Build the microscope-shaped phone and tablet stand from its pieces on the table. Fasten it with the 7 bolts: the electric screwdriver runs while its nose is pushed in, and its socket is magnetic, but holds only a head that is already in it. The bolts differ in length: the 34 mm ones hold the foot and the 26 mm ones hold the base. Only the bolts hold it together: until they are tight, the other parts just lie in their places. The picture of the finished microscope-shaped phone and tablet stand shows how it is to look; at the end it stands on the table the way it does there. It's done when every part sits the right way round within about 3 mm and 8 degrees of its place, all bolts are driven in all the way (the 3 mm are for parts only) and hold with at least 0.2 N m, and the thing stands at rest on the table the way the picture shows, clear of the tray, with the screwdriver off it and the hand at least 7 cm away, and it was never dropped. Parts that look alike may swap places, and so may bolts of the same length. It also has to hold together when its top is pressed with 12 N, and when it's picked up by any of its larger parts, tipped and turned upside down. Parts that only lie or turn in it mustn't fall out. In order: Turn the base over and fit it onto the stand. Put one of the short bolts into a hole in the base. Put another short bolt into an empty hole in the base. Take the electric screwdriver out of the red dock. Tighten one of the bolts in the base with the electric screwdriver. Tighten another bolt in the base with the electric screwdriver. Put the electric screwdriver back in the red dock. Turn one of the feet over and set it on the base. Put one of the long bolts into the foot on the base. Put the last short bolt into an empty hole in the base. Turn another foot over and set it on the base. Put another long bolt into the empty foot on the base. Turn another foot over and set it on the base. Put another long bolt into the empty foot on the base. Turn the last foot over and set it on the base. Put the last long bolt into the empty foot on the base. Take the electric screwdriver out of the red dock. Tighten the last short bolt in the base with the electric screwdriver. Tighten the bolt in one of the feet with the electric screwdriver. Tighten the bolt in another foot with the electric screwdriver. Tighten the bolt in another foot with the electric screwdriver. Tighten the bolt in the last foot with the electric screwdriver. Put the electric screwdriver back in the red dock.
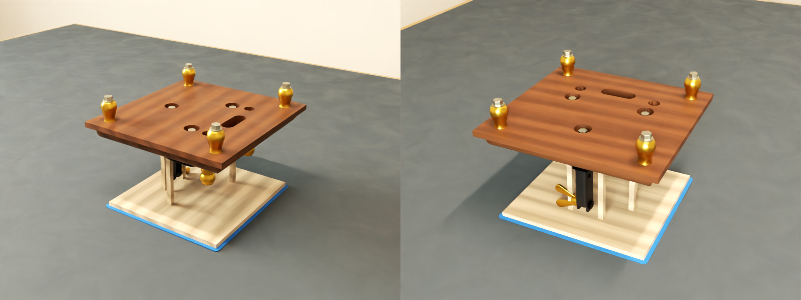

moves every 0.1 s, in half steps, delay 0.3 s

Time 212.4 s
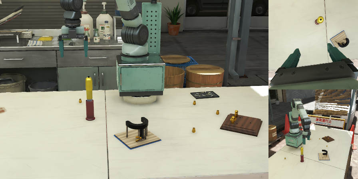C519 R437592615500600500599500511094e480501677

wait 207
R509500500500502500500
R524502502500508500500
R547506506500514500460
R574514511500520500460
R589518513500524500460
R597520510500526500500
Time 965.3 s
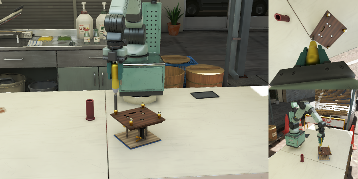C519 R484610593499600498597500478034e497507661

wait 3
R502506501
R502508501
R502510501
hold
hold
R502508501
R502510501
hold
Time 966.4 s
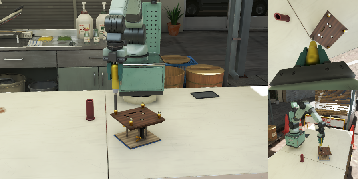C519 R484611592499600498598500478034e497507660

hold
hold
R502510501
hold
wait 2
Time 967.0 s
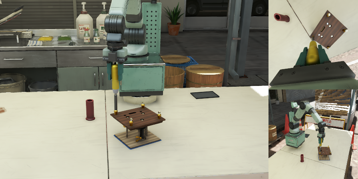C519 R484611592499600498597500478034e497507660

hold
hold
hold
hold
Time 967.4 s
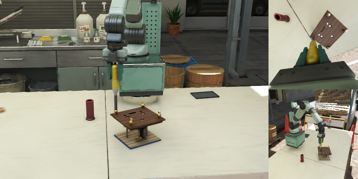C519 R484611592499600498597500478034e497507660

Re508504493
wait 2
R501506503500500500500
R501502503
R502498501
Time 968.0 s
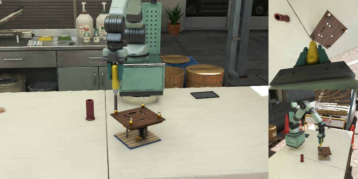C519 R484611592499600498597500478034e498507660

R500496500
R501494498
R500492500
R503488499
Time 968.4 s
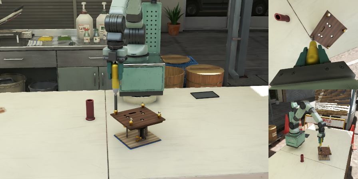C519 R484610593499600498598500478034e498507660

R500486500
R500490500
hold
hold
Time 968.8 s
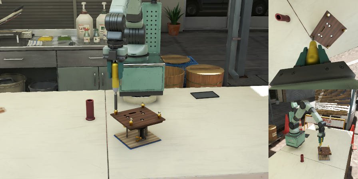C519 R485609592499600498597501478034e499506661

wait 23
R500494500
R502488501
R510480506
R524474515
R541474525
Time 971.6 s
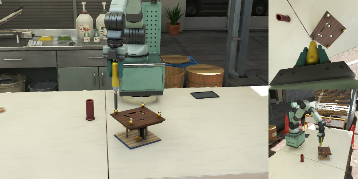C519 R485608593499600498597500478034e498506661

R555478533
R566486541
R571494546
R566502541503500499500
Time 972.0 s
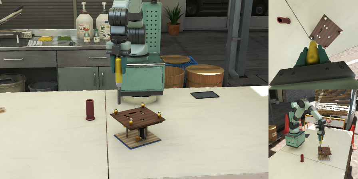C519 R489603595499600498597500478034e501503666

R560506536
R546508528
R529506518
R517504511
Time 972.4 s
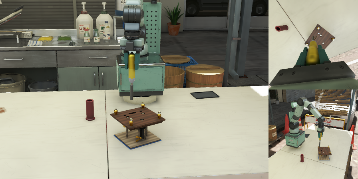C519 R503602604499600499597500478034e505499674

R510502506
R505500503
R502500501
hold
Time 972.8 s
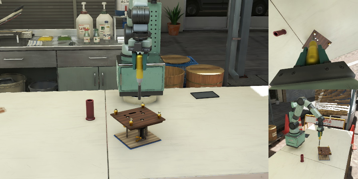C519 R511604609500600499597500478034e507498676

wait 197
R502500501
R503500502
R507500504
R509502505
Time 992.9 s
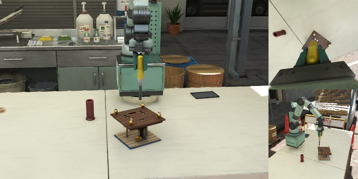C519 R511604609500600499597500478034e508498676

R510502506
R510502506
R509502505
R505504503
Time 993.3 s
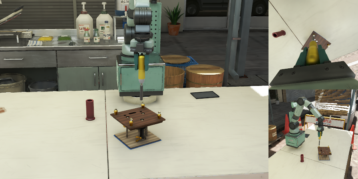C519 R513605610500600499597500478034e508498676

R504506500
R503506499
R500506500
R500504500
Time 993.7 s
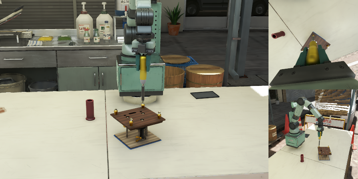C519 R514606611500600499597500478034e508498676

R500504500
hold
R500498500
hold
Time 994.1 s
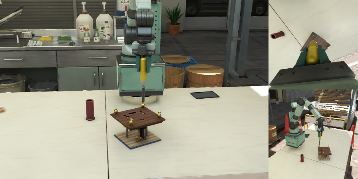C519 R515608611500600499597500478034e509499675

hold
hold
hold
hold
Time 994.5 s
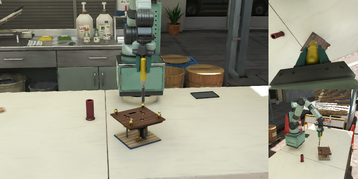C519 R515608611500600499597500478034e509499675

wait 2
R500500500
R500502500
R500506500
R502508501
hold
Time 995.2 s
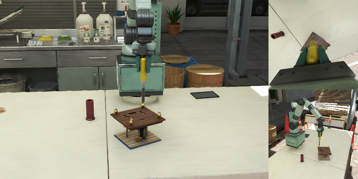C519 R515608611500600499597500478034e509499675

hold
hold
hold
hold
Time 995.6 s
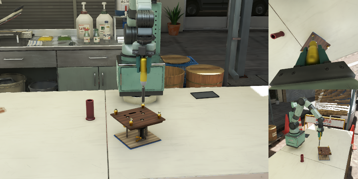C519 R515608611499600499597500478034e509499675

R500506500
R497506501
R497506501499500502500
hold
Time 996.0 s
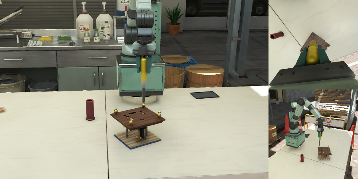C519 R515608611500600499598500478034e509499675

hold
R500504500
hold
hold
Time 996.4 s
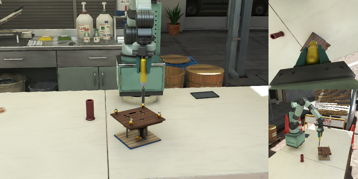C519 R515609611499600499598500478034e509499675

R500504500
R500506500
hold
hold
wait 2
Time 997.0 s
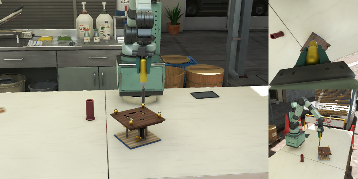C519 R515609611500600499598500478034e509499674

R500506500
hold
hold
hold
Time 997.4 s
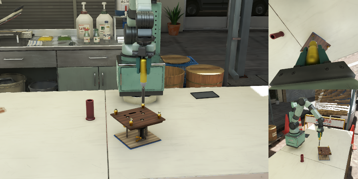C519 R515609611499600499598500478034e509499674

hold
hold
hold
hold
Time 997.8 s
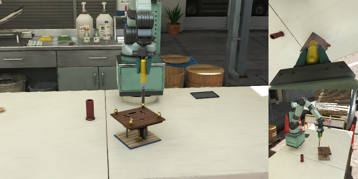C519 R515609611500600499598500478034e509499674

hold
R500506500
R500508500
hold
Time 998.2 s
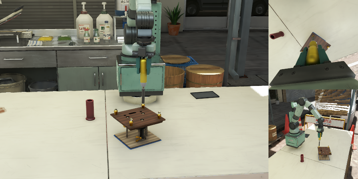C519 R515609611500600499598500478034e509499674

hold
R500508500
hold
hold
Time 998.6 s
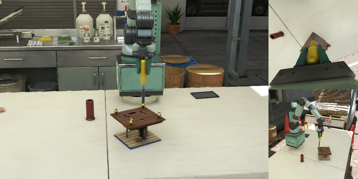C519 R515610611500600499598500478034e509499674

hold
R500508500
hold
R500508500
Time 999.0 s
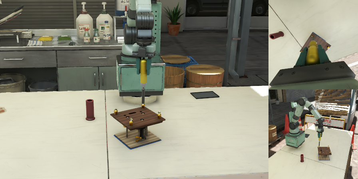C519 R515610611500600499598500478034e509499674

hold
R500508500
hold
R500508500
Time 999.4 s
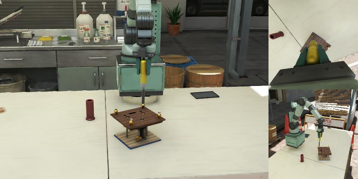C519 R515610611500600499598500478034e509499674

hold
R500508500
hold
R500508500
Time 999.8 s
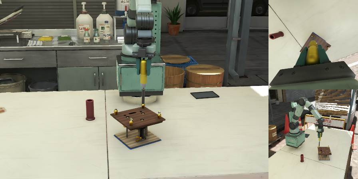C519 R515611611500600499598500478034e509500674

hold
R500508500
hold
R500508500
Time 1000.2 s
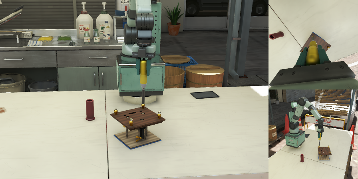C519 R515611611500600499598500478034e509500673

hold
R500508500
hold
R500508500
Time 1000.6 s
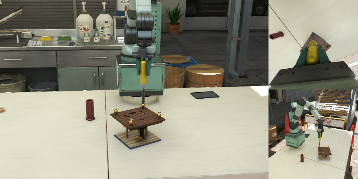C519 R515611611500600499598500478034e509500673

hold
hold
hold
hold
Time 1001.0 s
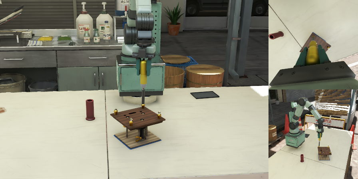C519 R515611611499600499598500478034e509500673

hold
R500508500
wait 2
R500504500
R500500500
R500496500
R500494500
R500494500
R500490500
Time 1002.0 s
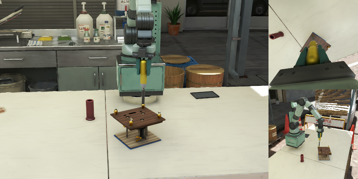C519 R515611611499600499598500478034e509500673

R501486498
R501486498
hold
hold
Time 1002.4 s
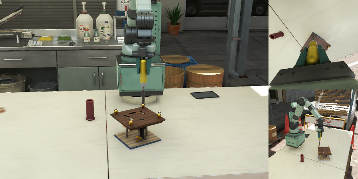C519 R515609611500600499598500478034e509499674

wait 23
R500496500
R501490498
R504482493
R508476482
